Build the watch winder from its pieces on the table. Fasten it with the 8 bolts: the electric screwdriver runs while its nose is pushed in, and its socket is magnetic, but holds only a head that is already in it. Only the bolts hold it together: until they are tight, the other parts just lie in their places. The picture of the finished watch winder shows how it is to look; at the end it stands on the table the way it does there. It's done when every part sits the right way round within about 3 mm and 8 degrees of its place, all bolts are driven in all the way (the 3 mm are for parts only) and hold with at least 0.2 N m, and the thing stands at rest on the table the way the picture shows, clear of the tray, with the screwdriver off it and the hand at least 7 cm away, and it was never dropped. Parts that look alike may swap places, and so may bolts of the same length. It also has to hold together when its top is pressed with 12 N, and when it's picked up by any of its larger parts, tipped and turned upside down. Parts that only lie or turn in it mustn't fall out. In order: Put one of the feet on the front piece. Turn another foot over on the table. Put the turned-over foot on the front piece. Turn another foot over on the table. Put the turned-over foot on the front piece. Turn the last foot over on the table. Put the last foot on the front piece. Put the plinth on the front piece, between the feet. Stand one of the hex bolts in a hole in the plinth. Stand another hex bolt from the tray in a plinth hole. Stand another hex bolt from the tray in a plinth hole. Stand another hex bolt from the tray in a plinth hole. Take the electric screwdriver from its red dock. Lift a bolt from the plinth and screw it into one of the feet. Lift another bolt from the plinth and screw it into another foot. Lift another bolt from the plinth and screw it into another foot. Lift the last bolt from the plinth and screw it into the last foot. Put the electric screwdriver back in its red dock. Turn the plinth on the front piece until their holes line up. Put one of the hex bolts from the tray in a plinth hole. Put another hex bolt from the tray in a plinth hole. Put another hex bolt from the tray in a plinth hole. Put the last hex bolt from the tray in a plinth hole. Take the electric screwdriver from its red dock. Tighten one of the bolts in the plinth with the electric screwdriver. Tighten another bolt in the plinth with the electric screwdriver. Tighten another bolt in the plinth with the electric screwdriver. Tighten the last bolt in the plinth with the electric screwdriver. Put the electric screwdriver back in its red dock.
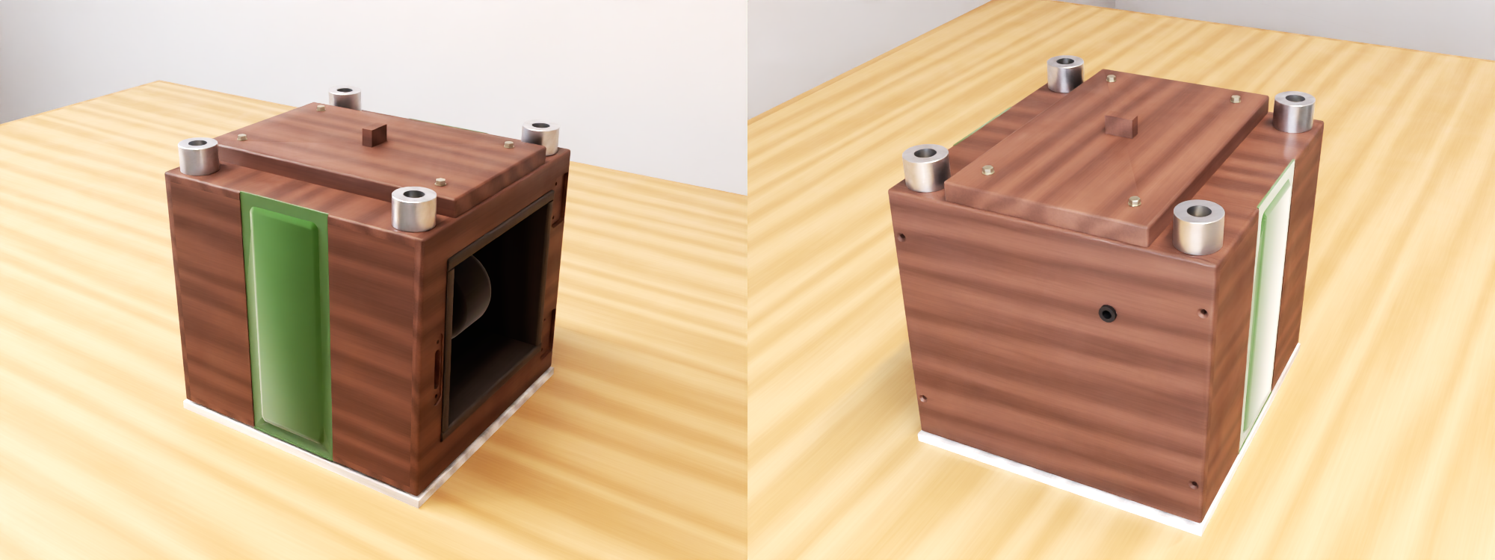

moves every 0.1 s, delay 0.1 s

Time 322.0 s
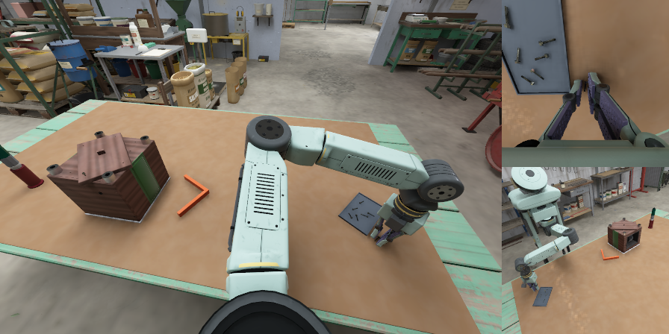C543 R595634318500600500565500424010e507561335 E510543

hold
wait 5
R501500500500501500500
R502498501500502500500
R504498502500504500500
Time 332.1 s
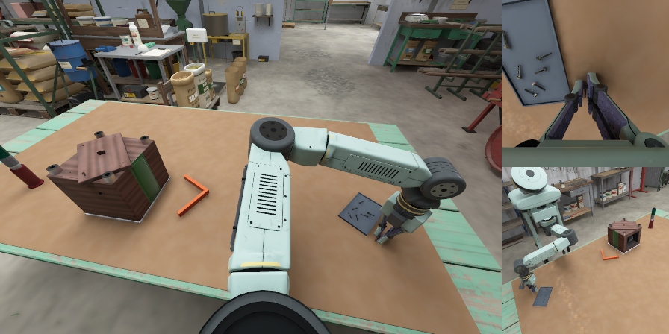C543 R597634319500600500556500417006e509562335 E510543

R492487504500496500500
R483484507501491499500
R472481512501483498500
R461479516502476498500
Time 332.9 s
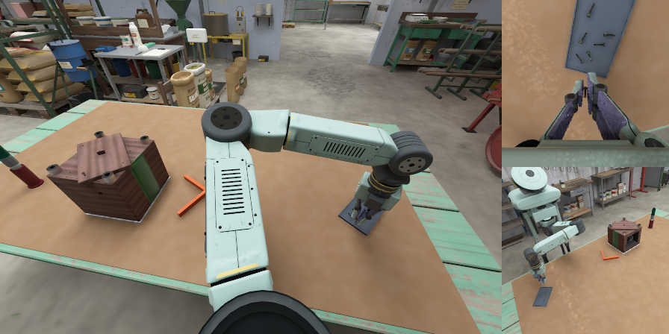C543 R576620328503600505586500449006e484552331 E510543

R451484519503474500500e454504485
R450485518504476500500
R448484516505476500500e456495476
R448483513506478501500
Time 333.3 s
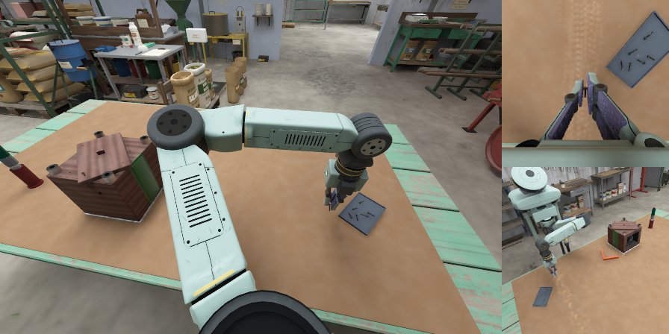C543 R555613336502599510599499486006e463550323 E510543

R449484511506480501500e463493471
R448484510506481501500e462506473
R448484508507483502500e465507473
R447484508507483503500
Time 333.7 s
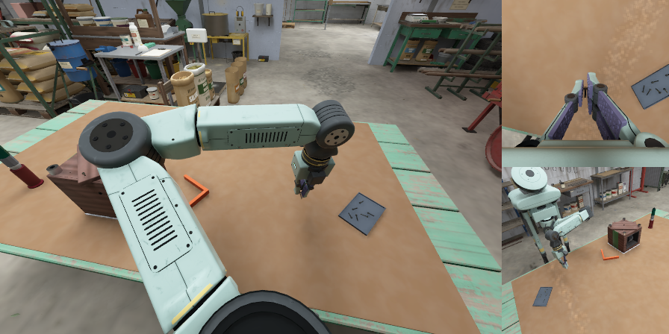C543 R530605342497598520598499520006e441550308 E510543

R446484507507484504500
R447485506507486504500
R447486504508487504500
R447486503508487504500
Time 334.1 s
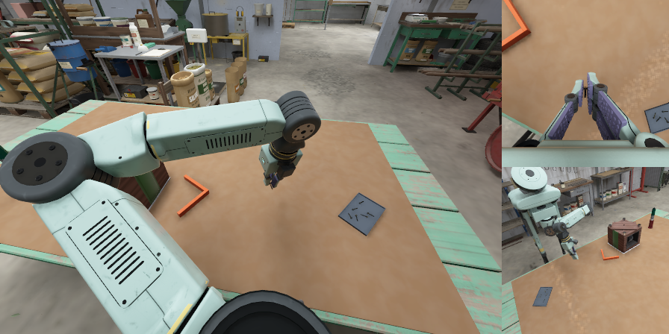C543 R509599344488595528592500539006e432547295 E510543

R447485502508487505500e480499461
R447485503507487505500
R447484504507487505500
R447483504507487506500
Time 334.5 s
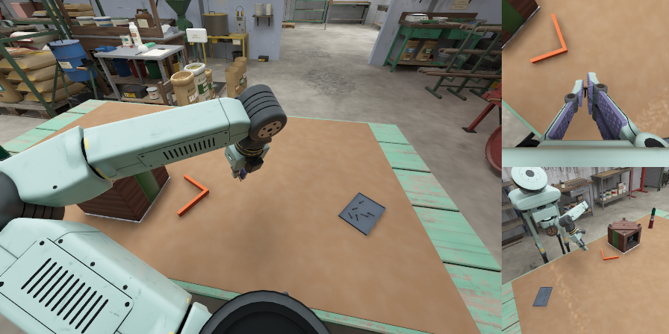C543 R486592345477591536583499556006e423547278 E510543

R447483503507487507500
R446483503506487507500
R444483503506487507500
R446484502507488508500
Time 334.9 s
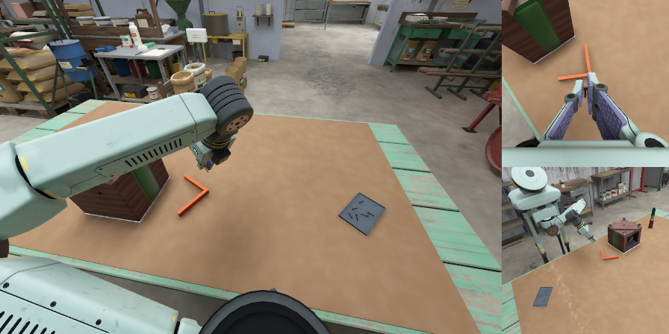C543 R463585347462584538570500571006e419545264 E510543

R446485502508488509500
R446486503508487511500
R447485504508487513500e500497489
R451486504509488515500e498504496
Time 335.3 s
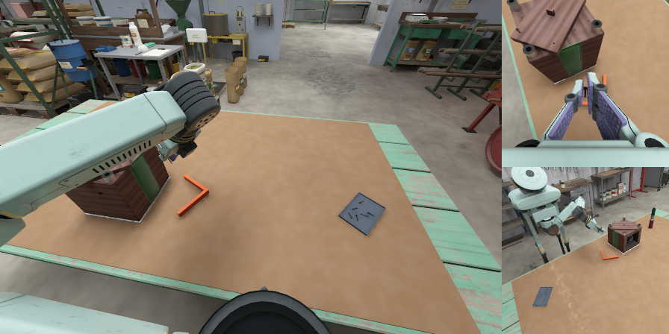C543 R439579348445574538556499583006e418543253 E510543

R457488503510489517500e497507499
R467492502509491518500
R476494500509493518500
R484497500508496518500e500501503
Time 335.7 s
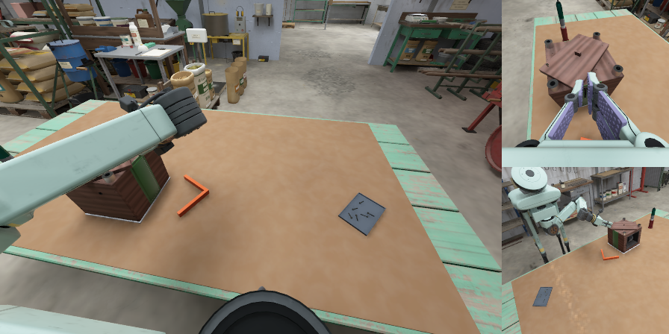C543 R421574349424554536542499591006e418544252 E510543

R489500500508497518500
R491502500507497517500
R492503499506497516500
R493505499506497514500e499507511
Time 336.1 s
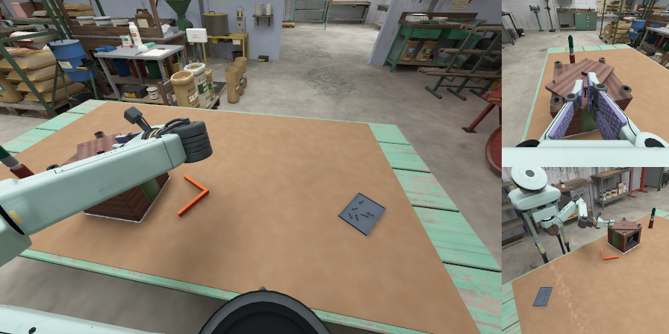C543 R415573349411528536537499593006e418544253 E510543

R495509500504498509500
R498512501502499505500e501501508
R499510500
R499507500
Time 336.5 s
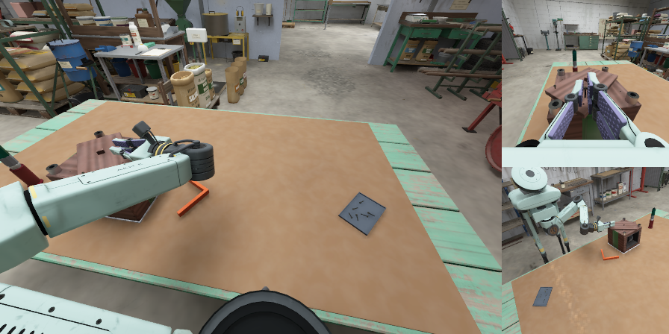C543 R412576349407512534534498594006e418545257 E510543

hold
hold
hold
hold
hold
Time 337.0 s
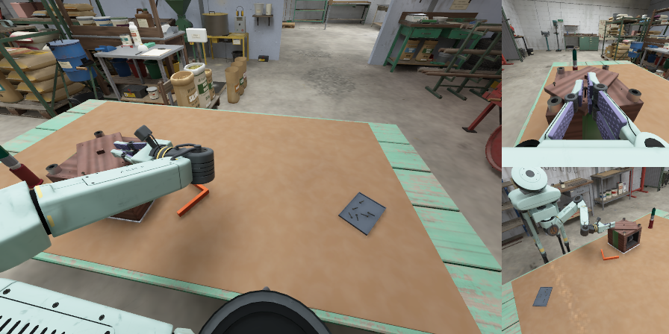C543 R412578349407512534534498594006e418545258 E510543

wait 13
R499502500
R498503500
R497504500
R498504500
R499504499
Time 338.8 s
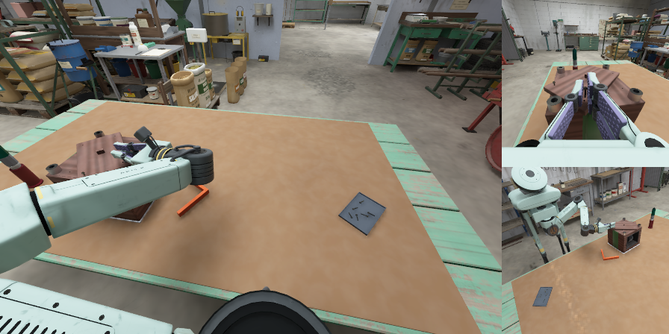C543 R411579349407512534534498594006e418546258 E510543

R499504500
R499504500
R500504500
R501503499
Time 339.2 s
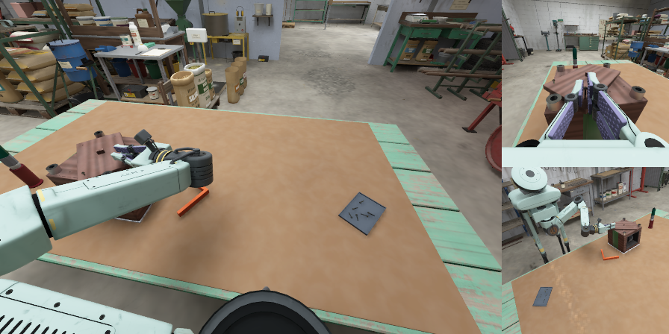C543 R411580349407511534534498594006e417546258 E510543

hold
R500501499
hold
R499501500
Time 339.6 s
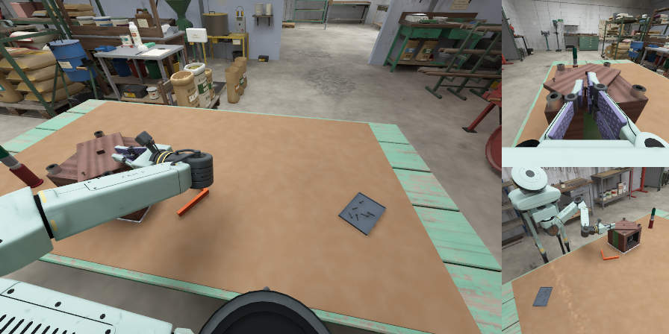C543 R411581348407511534534498594006e417547258 E510543

hold
hold
hold
R501500501
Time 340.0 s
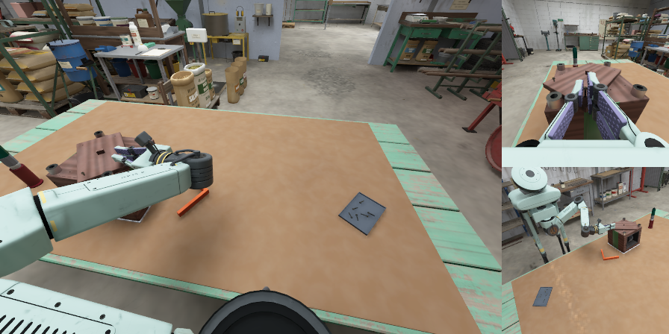C543 R411581348407512534534498594006e417547258 E510543

R502501501
hold
R500500500
R499500500
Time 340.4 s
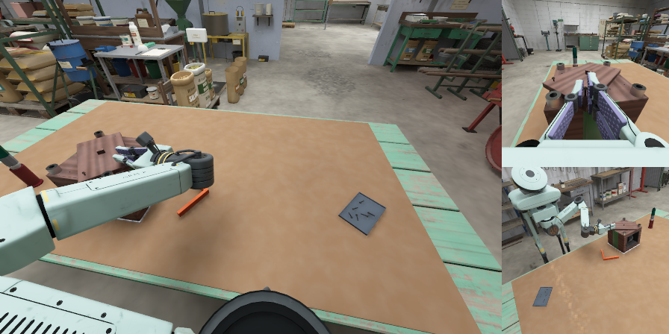C543 R411582349407511534534498594006e417547258 E510543

R499500501
hold
R500501500
R500502500
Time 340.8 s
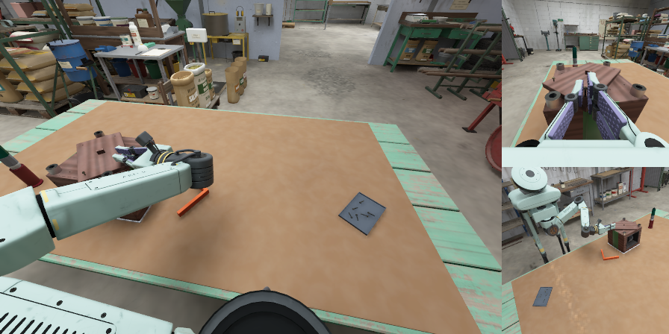C543 R411582349407512534534498594006e417547258 E510543

R500503500
hold
hold
hold
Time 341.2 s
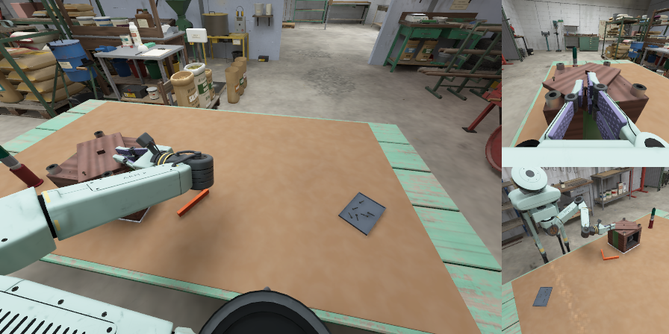C543 R411582349407511534534498594006e417548259 E510543

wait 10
R500501500
R500501500500500500514
R500501500500500500505
hold
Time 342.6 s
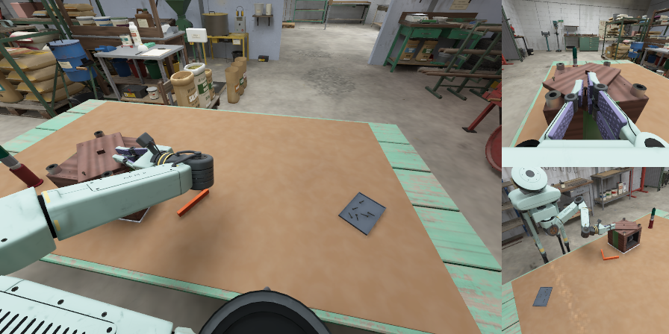C543 R411582349407511534534498594011e417548259 E510543

hold
hold
hold
hold
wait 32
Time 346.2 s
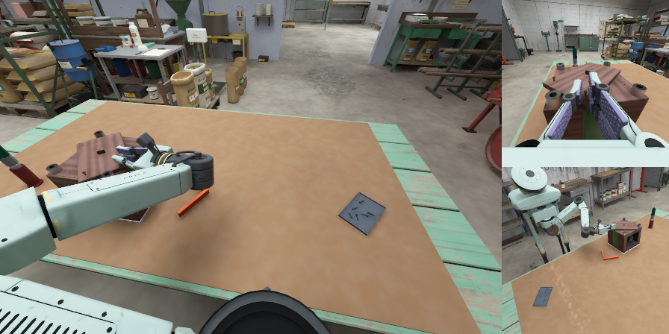C543 R411582349407511534534498594011e417548259 E510543

hold
hold
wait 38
R500500500499500500509
R500496500
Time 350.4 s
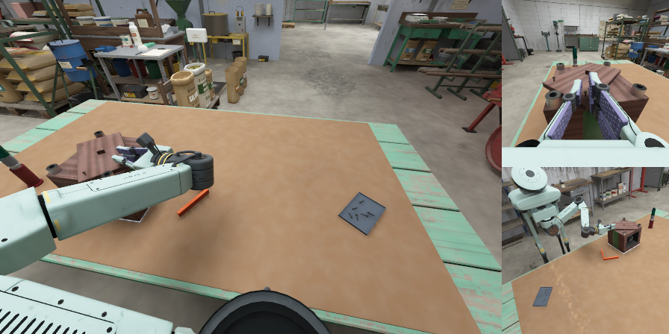C543 R411582349407511534534498594011e417548259 E510543

R500491500
R502486501500501499500
R508484502499502497500
R523484505497503492500
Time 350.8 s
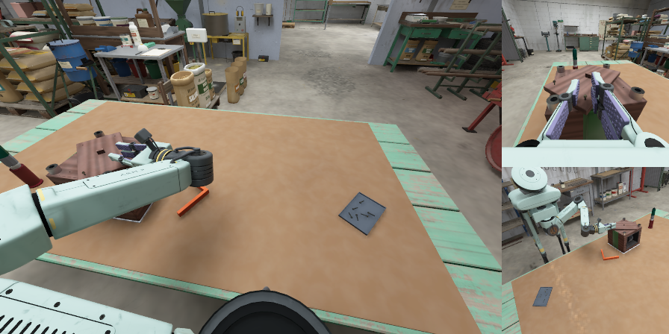C543 R411579349407512535535498594020e418546257 E510543

R539488509495505488500e504494513
R549493513494507485500
R552496515493507484500
R552500514492508484500
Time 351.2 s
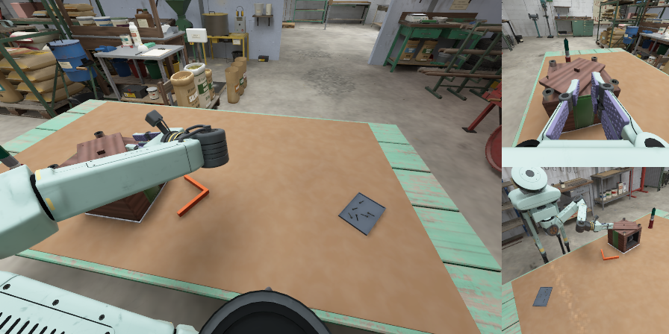C543 R426574352413528540541498591020e419544262 E510543

R555502514491510484500
R554504514490512485500e510494524
R555506514490516486500e511489518
R555509512490521487500
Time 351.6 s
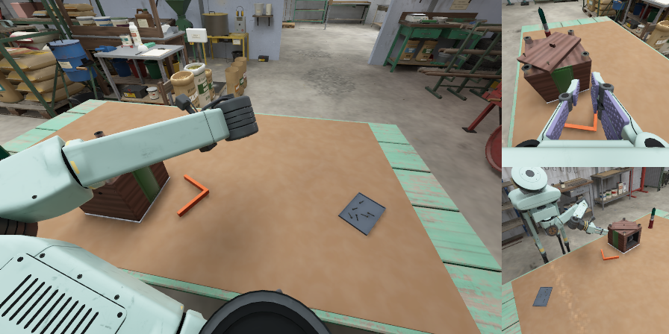C543 R449574358429553546554499584020e422544274 E510543

R555512510489525487500
R554515508487530489500
R553516506487533491500
R552517504487536493500
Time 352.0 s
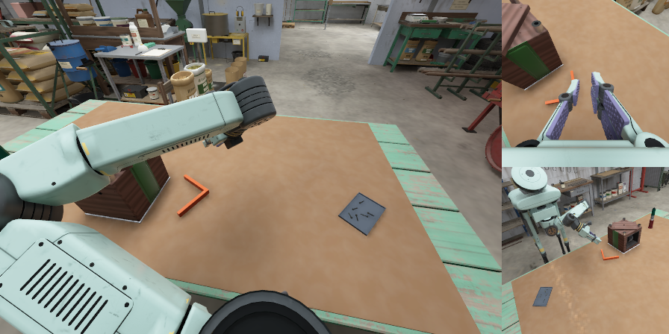C543 R473579362458572556580500560020e423548280 E510543

R551519503487539494500
R547519502487540496500
R543518501488539499500
R543519501489540501500
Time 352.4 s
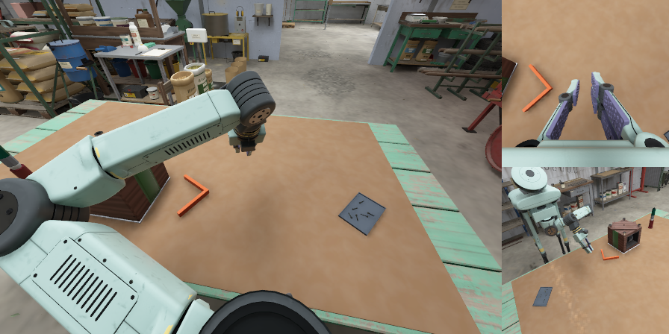C543 R495587363495585553600500509020e423558287 E510543

R542519502489539502500
R542520502490540503500
R541520501491540505500e523516536
R540519499492540506500
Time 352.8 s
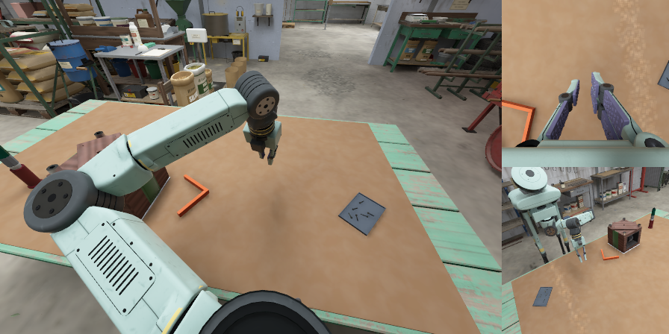C543 R513594364518592534588500453020e428565298 E510543

R539517498494540506500
R537516498496539506500
R536514498497539507500
R535514498498539507500
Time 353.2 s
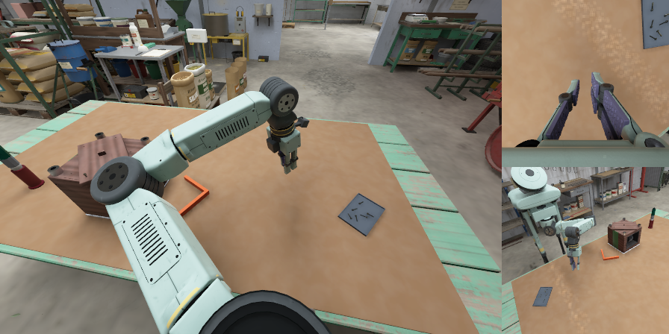C543 R530603363523597512547500412020e441571313 E510543

R533513497499539506500
R531512496500540506500e535506523
R531511495501540505500
R532511495502539504500
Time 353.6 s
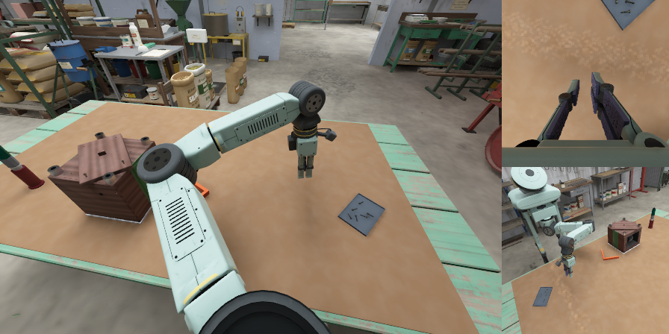C543 R544609362516599498491500400020e456572324 E510543

R532510495502539504500
R530508495502539503500
R529508495502539502500e529489509
R528509494503539501500
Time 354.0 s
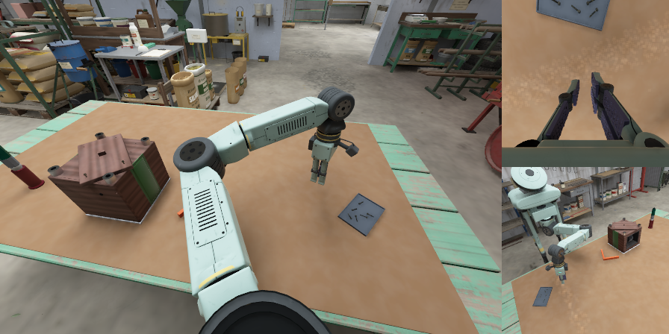C543 R557613360507600494437499422020e471573331 E510543

R527508493503538501500
R527508494502538501500
R527508494502539500500
R527507494502539500500
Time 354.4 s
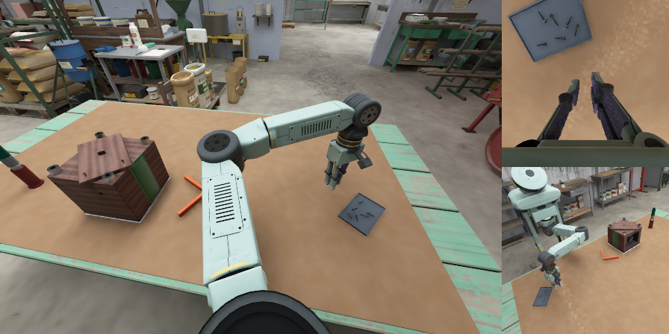C543 R569616357501600494405499470020e483570334 E510543

R528507493502540499500
R528508493502539499500
R526509494502538499500
R527511493502539499500
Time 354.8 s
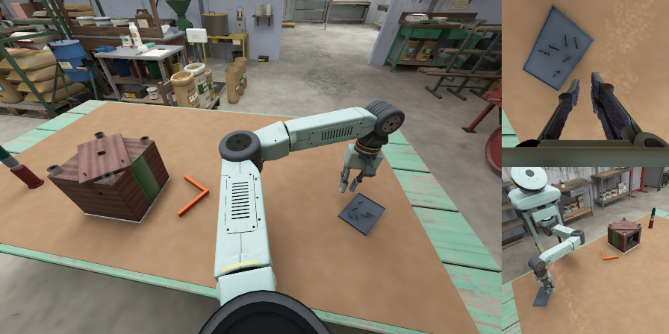C543 R581619354499600497404500527020e494571336 E510543

R527512494501539499500
R524513495501536499500
R521514496501531499500
R514514498501521499500
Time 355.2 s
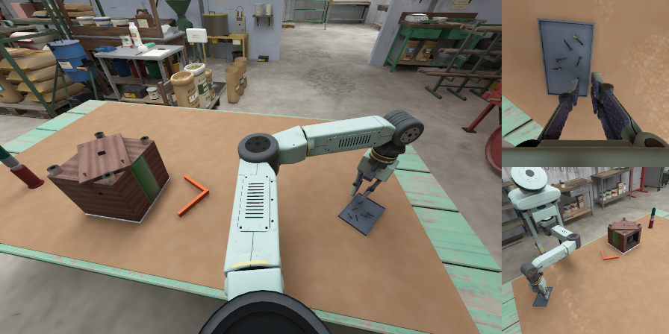C543 R592624352499600499433500574020e504574336 E510543

R508513499501511499500
R503510500
R501507499
R499504499500500500500
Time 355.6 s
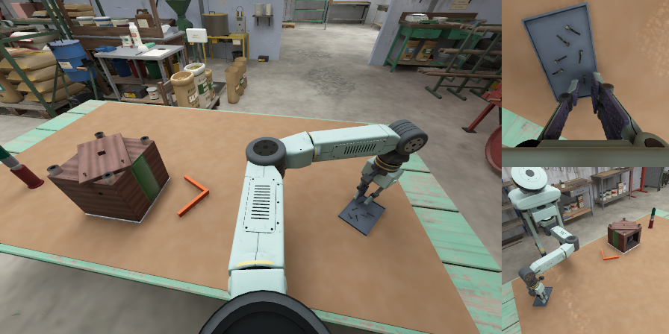C543 R596630351500600500450500587020e508576336 E510543

R499501500
hold
hold
hold
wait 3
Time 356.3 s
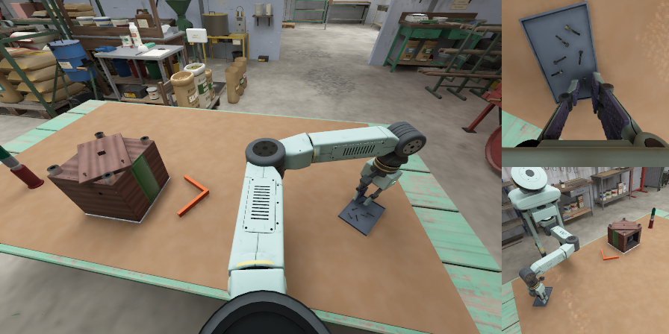C543 R596631351500600500450500587020e507577336 E510543

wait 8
R500500500500500500490
R498501499
R496501497
R496501497500499500500
R496501497
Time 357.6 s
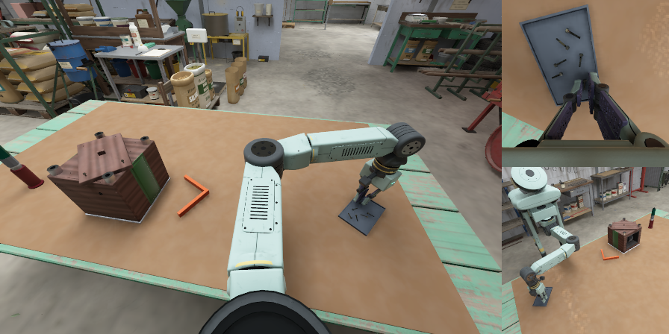C543 R595631350500600500450500587010e506577337 E510543

R496502498500499500500
R496502498
R498503498
R499504499
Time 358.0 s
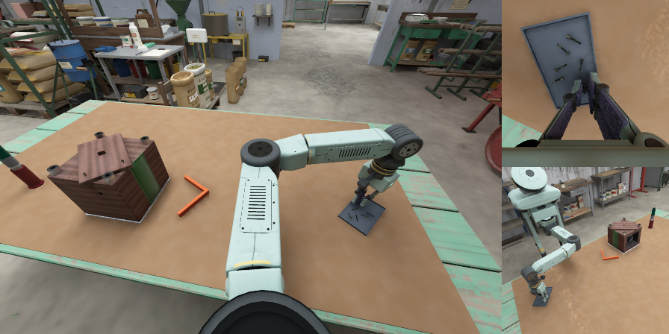C543 R593632349500600501449500586010e504577337 E510543

R499505499
R499505500500499500500
R500505500
R500505500
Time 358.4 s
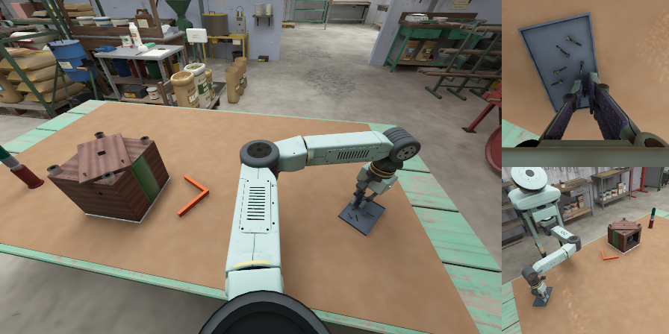C543 R593634349500600501448500585010e504578337 E510543

R500500500
hold
hold
hold
hold
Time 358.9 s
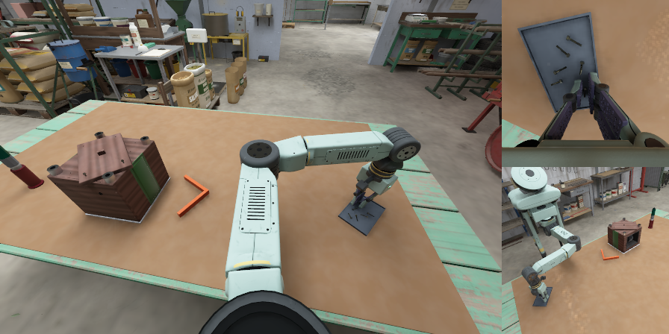C543 R593634349500600501448500585010e504578337 E510543

hold
R500501500
R500502500
R500503500
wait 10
R500503500500500500495
R500503500500500500495
R500503500500500500495
R500503501
hold
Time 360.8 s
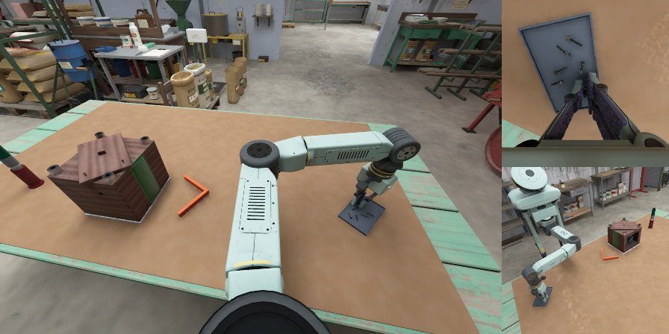C543 R593634349500600501448500585006e504578337 E510543

hold
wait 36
R500495500
R500485500
R501468500
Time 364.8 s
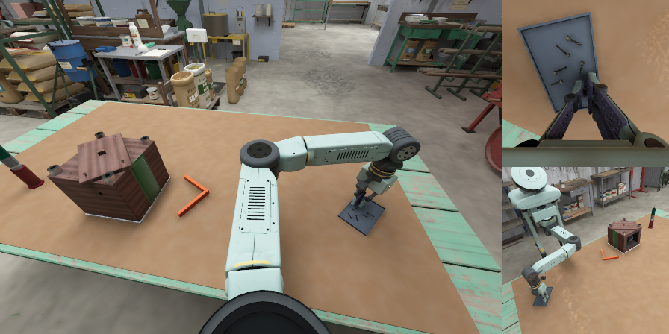C543 R593633349500600500448500585006e504578337 E510543

R500455501
R499449501
R499447501
R499447500e504464494
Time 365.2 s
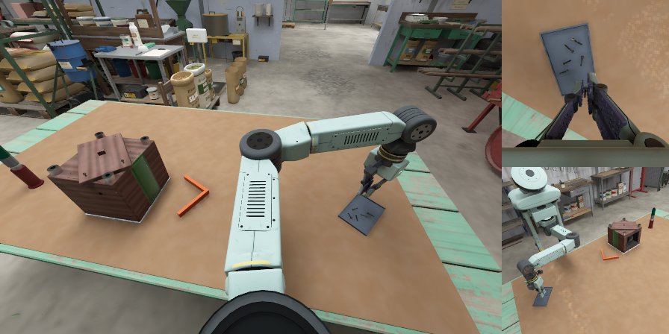C543 R593616349500600501448500585006e505569336 E510543

R499448500e503461492
R499449501
R501449501
R501452500
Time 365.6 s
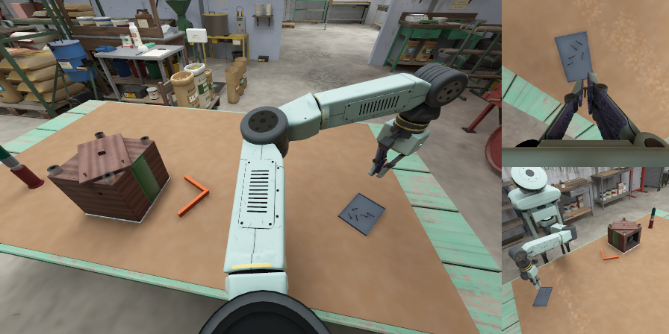C543 R593594350500600501448500585006e506554333 E510543

R501456499
R500466499
R500478500
R500489500
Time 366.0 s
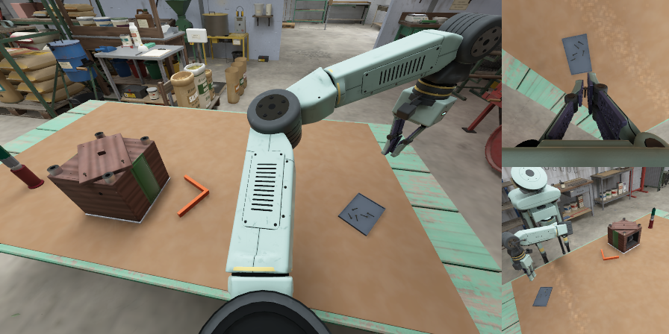C543 R593574349500600501448500585006e511544329 E510543

R500493500
R500496500
hold
hold
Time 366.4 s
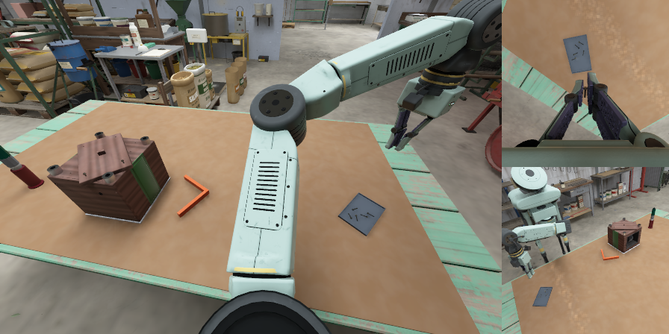C543 R593571349500600501448500585006e512543329 E510543

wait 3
B500504500
B501512500
B501521500
B501529501
